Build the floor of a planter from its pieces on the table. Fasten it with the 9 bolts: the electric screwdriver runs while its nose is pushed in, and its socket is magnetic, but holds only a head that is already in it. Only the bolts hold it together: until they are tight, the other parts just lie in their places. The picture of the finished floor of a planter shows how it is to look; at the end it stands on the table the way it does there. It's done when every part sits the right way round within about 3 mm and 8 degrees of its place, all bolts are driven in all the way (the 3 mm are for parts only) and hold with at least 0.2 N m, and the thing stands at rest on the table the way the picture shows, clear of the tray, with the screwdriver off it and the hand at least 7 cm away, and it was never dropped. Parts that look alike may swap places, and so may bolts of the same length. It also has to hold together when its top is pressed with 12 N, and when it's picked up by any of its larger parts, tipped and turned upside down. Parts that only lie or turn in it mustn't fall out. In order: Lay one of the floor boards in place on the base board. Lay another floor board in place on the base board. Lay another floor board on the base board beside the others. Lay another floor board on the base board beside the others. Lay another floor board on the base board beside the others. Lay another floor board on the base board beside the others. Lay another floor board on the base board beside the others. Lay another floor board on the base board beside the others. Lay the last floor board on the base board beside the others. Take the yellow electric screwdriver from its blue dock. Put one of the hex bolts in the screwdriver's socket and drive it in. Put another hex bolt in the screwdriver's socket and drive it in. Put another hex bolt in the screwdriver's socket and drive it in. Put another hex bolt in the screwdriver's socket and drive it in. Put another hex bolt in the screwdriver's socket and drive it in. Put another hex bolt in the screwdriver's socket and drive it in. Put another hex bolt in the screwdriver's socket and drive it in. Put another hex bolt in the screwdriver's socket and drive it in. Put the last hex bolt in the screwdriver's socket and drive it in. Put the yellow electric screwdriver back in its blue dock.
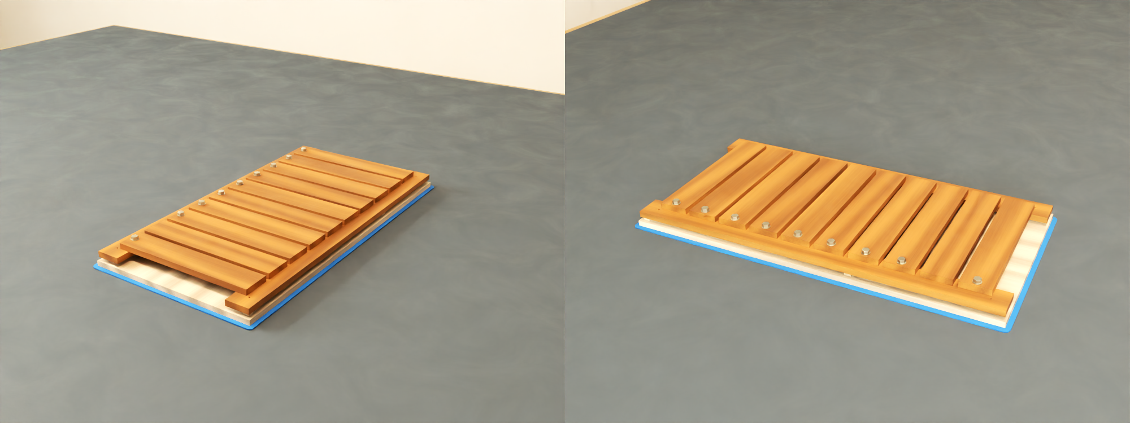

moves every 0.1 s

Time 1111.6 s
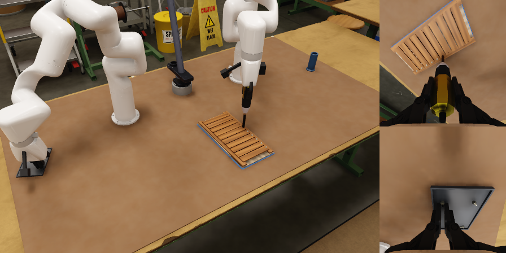C540 R352725455497598522401500487006e414598496 L550681507501600501498499600033e559589609

hold
hold
hold
hold
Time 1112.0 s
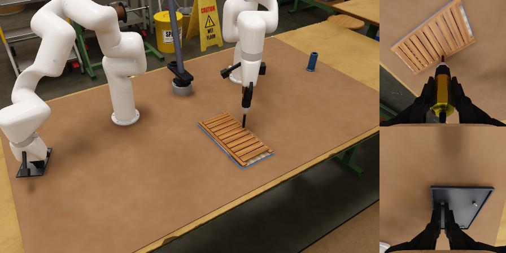C540 R352725455497598522401500487006e414598496 L550681507501600501498499600033e559589609

hold
L499505501
hold
hold
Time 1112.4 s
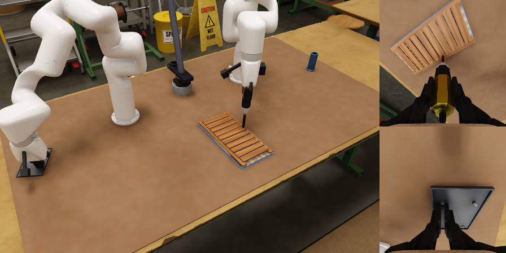C540 R352725455497598522401500487006e414598496 L550681507501600501498499600033e559589609

hold
L500504501
hold
hold
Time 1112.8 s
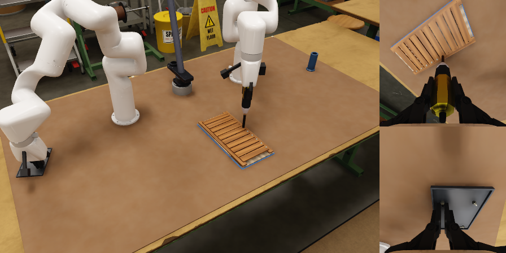C540 R352725455497598522401500487006e414598496 L550681507501600501498499600033e559589609

L500504501
hold
hold
L500505501
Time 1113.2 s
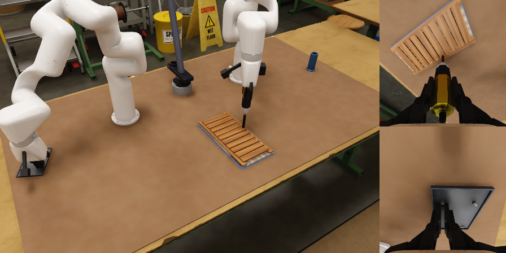C540 R352725455497598522401500487006e414598496 L550682507501600501498499600033e559589608

hold
hold
hold
hold
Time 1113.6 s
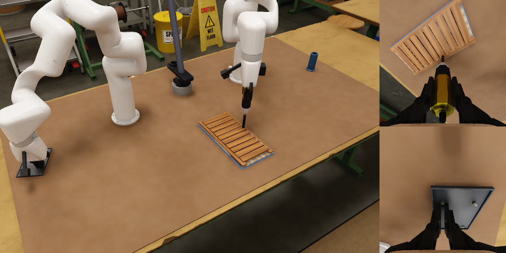C540 R352725455497598522401500487006e414598496 L550682507501600501498499600033e559589608

hold
hold
L500504500
hold
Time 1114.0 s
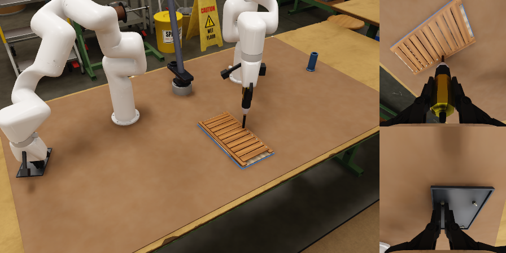C540 R352725455497598522401500487006e414598496 L550682507501600501498499600033e559589608

hold
L500504501
hold
L500504501
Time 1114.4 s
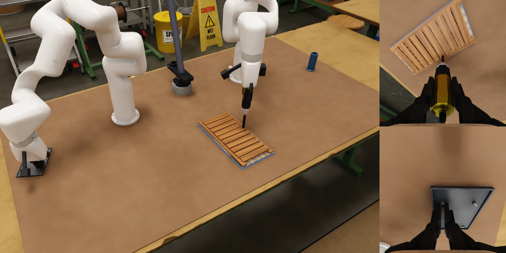C540 R352725455497598522401500487006e414598496 L550682507501600501498499600033e559589608

hold
L500504501
hold
hold
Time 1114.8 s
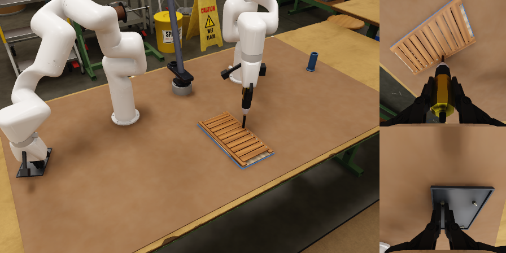C540 R352725455497598522401500487006e414598496 L550682507501600501498499600033e559589608

hold
hold
hold
hold
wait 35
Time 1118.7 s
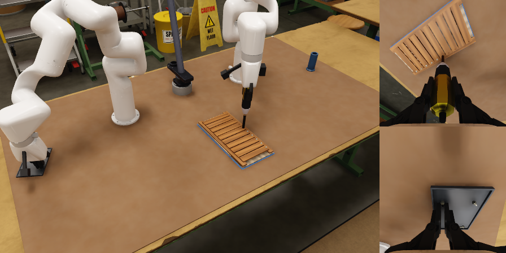C540 R352725455497598522401500487006e414598496 L550682507501600501498499600033e559589608

hold
hold
R500501500500500500495
hold
hold
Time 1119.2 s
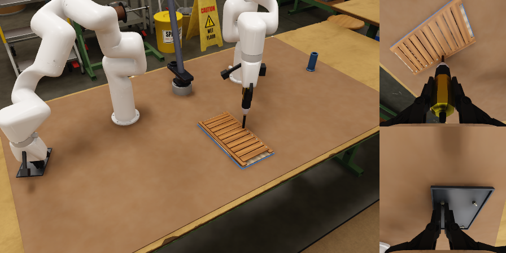C540 R352725455497598522401500487006e414598496 L550682507501600501498499600033e559589608

hold
R500501500
hold
R500500500
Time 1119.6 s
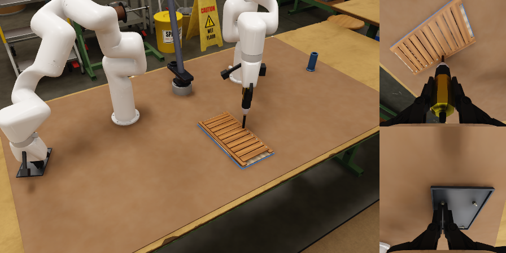C540 R352725455497598521401500487002e414598496 L550682507501600501498499600033e559589608

R500497500
R500495500
R498496499
R497500499
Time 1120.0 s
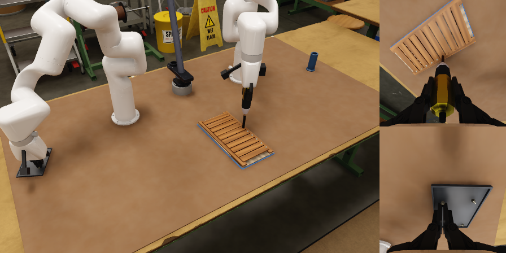C540 R352724454497598521401500487002e414598497 L550682507501600501498499600033e559589608

R497503499
R499503499
R500502499500500500500
R500500500500500500514
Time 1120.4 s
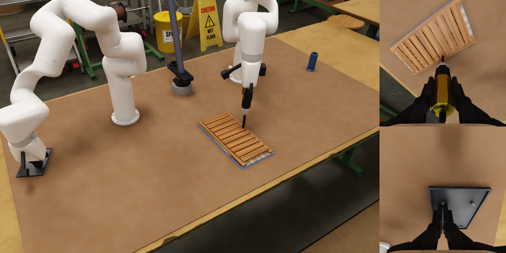C540 R351725454497598522401500487002e414599496 L550682507501600501498499600033e559589608

R500500500
R500500500499500500500
R500501501494500499500
R500501502488500498491
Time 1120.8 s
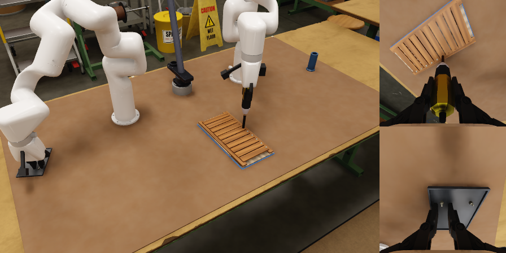C540 R351725454497598518401500487019e413598497 L550682507501600501498499600033e559589608

R501501502485500498500
R501501502486500498500
R501501502491500499500
R499501502
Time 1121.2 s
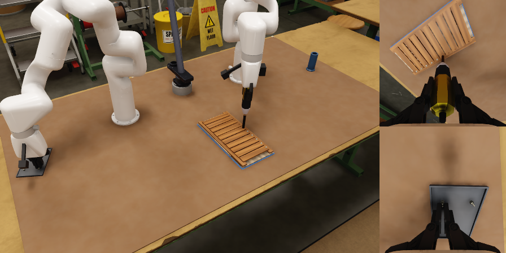C540 R351725455500600502401500487005e411595503 L550682507501600501498499600033e559589608

hold
R500501501
R500501500
hold
